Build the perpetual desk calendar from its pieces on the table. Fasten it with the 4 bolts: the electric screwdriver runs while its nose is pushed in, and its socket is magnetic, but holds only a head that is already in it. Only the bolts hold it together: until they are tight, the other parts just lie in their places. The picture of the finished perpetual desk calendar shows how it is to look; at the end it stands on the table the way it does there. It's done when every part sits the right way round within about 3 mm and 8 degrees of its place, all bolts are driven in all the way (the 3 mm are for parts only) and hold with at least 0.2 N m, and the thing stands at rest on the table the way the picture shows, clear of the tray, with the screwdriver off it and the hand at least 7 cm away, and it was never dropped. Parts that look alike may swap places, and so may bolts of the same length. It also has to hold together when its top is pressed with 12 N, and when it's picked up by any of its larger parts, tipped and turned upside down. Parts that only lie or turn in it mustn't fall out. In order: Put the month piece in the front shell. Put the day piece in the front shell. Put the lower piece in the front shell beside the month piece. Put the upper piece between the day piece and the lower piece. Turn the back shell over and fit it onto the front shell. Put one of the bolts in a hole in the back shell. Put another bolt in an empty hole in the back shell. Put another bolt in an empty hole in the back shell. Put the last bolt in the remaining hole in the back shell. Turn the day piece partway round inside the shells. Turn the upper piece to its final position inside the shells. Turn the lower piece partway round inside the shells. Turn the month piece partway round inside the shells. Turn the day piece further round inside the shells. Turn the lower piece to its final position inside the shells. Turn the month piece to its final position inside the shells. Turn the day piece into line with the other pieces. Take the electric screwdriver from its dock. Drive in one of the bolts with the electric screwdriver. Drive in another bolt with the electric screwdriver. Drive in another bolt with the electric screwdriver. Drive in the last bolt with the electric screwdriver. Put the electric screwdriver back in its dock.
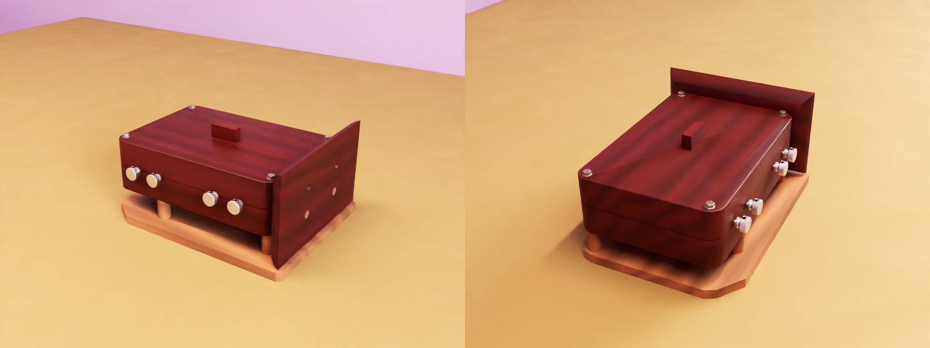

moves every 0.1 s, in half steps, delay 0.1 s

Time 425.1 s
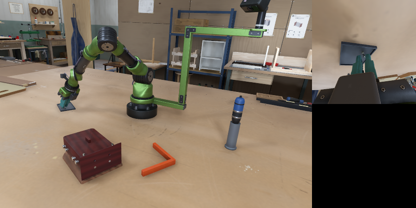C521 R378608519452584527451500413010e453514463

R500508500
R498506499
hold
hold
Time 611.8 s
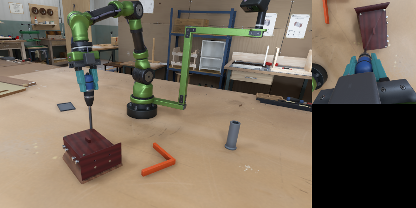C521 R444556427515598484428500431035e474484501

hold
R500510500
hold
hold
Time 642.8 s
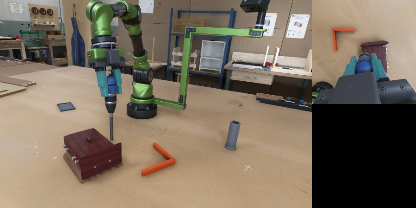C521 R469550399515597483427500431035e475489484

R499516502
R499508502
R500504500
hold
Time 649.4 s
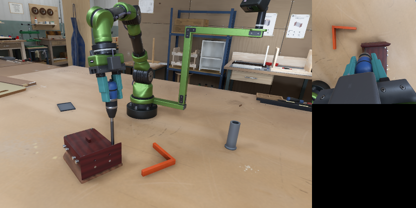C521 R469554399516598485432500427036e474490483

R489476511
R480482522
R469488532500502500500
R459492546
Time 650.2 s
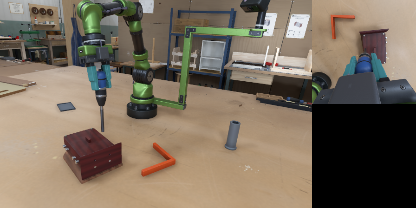C521 R457549412515598484430499429036e475486494

R451494553
R459494550500502500500
R468494541500502500500
R478494527
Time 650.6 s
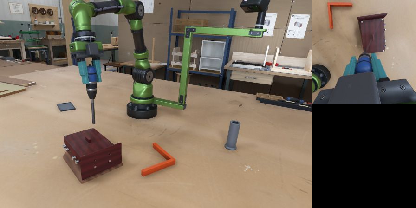C521 R447548424515598484428500430036e476484500

R487494516
R493496506500502500500
hold
R500500500
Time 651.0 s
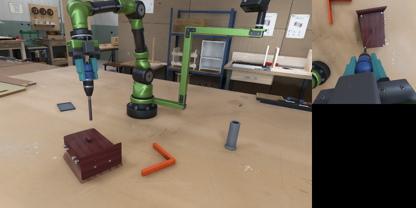C521 R444547428515598484428500431036e476483502

hold
hold
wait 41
R500502500
R502508501
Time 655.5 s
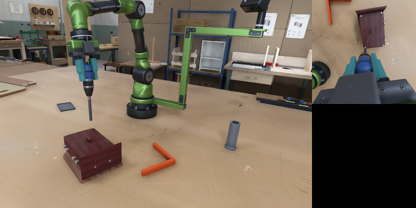C521 R444547428515598484427500431036e476483502

R502514501
R502518501
R502524501
R501524498
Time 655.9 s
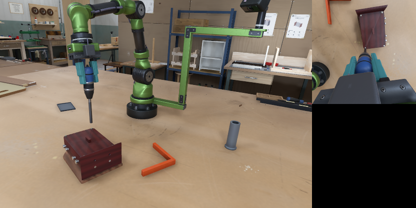C521 R444550428515598484427500431036e476483502

R500520500
R500512500
R500506500
hold
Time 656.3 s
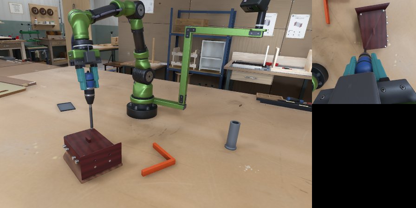C521 R444555428515598484427500431036e476484501

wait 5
R500502500
R500506500
R500510500
hold
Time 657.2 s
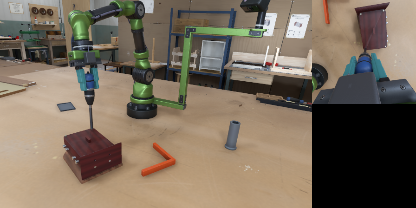C521 R444555428515598484427500431036e476484501

R500508500
R502510501
hold
R500508500
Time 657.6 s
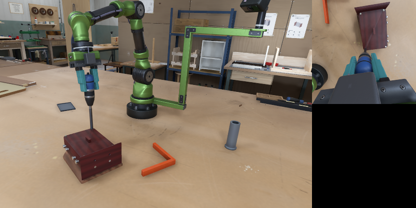C521 R444556428515598484427500431036e476484501

hold
R500510500
hold
hold
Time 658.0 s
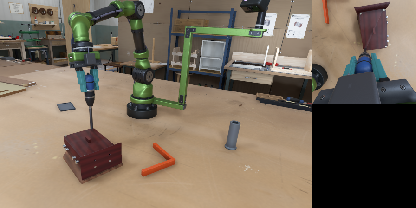C521 R444557428515598484427500431036e476484501

hold
R500510500
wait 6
R499508502
R499506502500498500500
R499502502
R501500503500496500500
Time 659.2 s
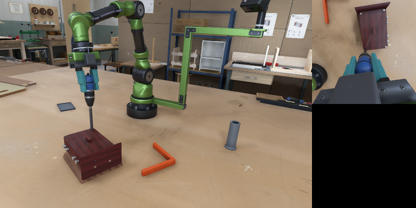C521 R444556428515598484428500431036e476484501

hold
R501502503
R499500502503496499500
R499498502
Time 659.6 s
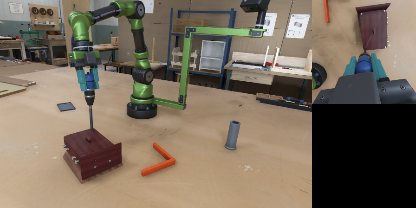C521 R444556428515598484429499429036e476484501

R501498503503496499500
R501496503
R501494503502498501500
R500492504502498501500
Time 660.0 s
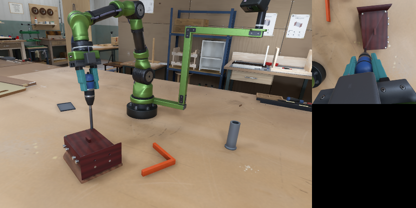C521 R444556428516598484431500428036e476484501

R499490502
R497490501
R500492500
R500496500
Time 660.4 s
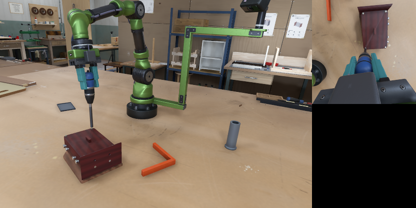C521 R444554429516598485432500427036e476484501

hold
hold
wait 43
R499490497
R495476496
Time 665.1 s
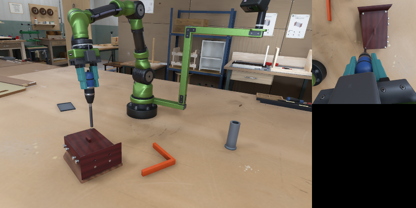C521 R444554429515598485432500427036e476484501

R486472487
R473480476500502500500
R459488463500504500500
R448490454500506500500
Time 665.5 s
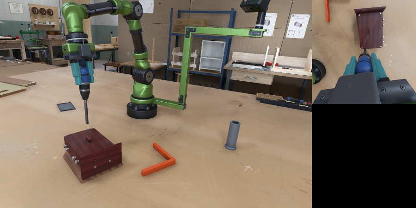C521 R440549425515598485431500428036e474485499

R442490452500506500500
R446490453498506499500
R458490465
R473494478
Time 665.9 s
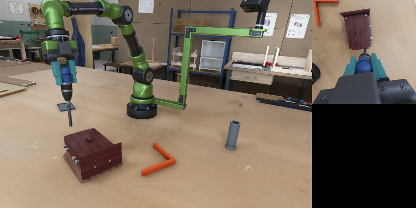C521 R428547415515598484428500431036e464490488

R485496489
R494498498500502500500
R498498499
hold
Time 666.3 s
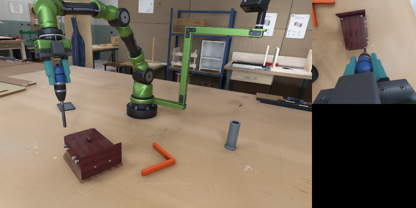C521 R425547413515598484427500431036e461493485

hold
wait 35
R500502500
R500506500
R501512498
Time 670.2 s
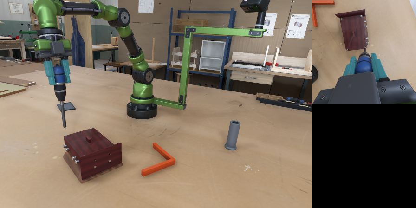C521 R425547413515598484427500431036e461493485

R501518498
R503524499
R503524499
R502520501
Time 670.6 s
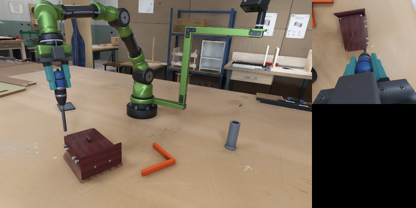C521 R426552412515598484427500431036e461493485

R502514501
R500508500
hold
hold
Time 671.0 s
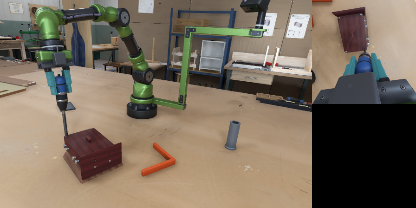C521 R426555412515598484427500431036e461493485

hold
hold
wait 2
R500502500
R500508500
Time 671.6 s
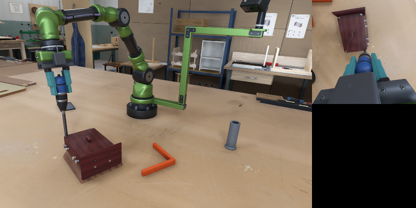C521 R426555412515598484427500431036e461493485

R500510500
R500510500
R500512500
hold
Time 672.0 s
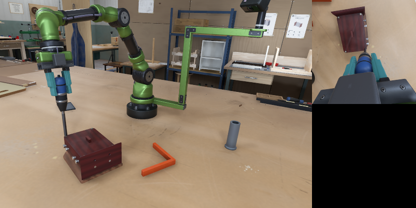C521 R426556412514598484427500431036e461493485

R501510498
R498512499
hold
R503514497
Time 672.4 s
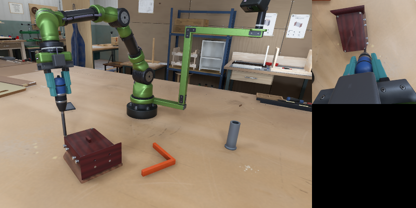C521 R425556413514598485427500432036e461493485

hold
hold
hold
hold
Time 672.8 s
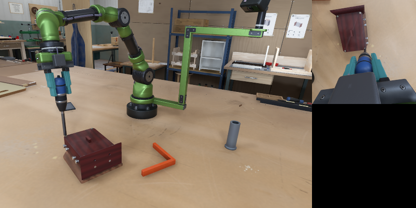C521 R425556413514598485427500432036e461493484

hold
hold
hold
hold
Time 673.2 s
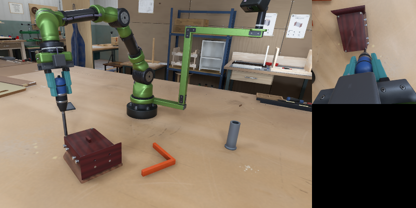C521 R426556412515598485427501431036e461493484

hold
hold
hold
hold
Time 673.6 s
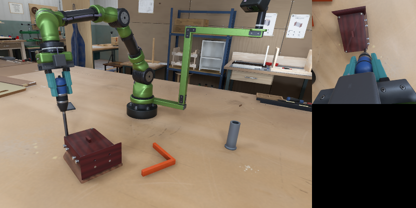C521 R425556412515598484427499431036e461493485

hold
hold
R497512503
hold
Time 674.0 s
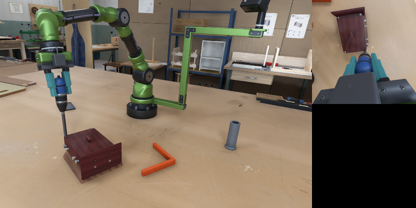C521 R425556412514598484427499432036e461493485

hold
R499514502
R505514498
hold
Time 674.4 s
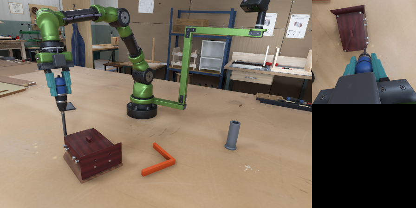C521 R426556413514598485427500432036e461493485

hold
hold
hold
hold
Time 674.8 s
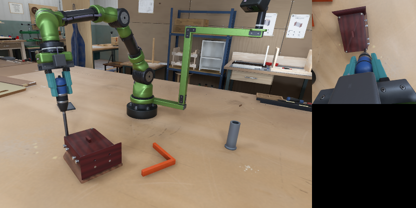C521 R426556412516597484427501431036e461493484

hold
hold
hold
hold
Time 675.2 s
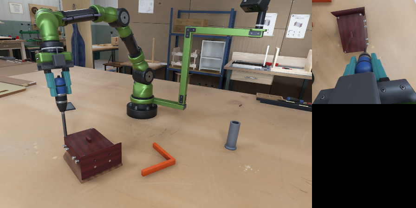C521 R425556412514598484427499432036e461493485

hold
R496512498
hold
R504514502
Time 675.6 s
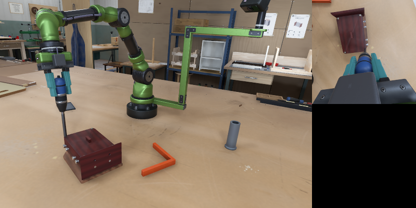C521 R425556412514597483427498431036e461493485

hold
hold
hold
hold
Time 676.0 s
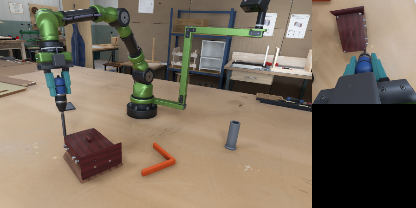C521 R425556412514598484427499432036e461493485

hold
Re490502504
hold
R499510497
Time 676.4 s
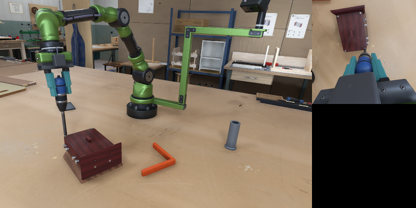C521 R426556412515598485427501431036e460493485

R502506501
R503500497
R497494501
R502490501
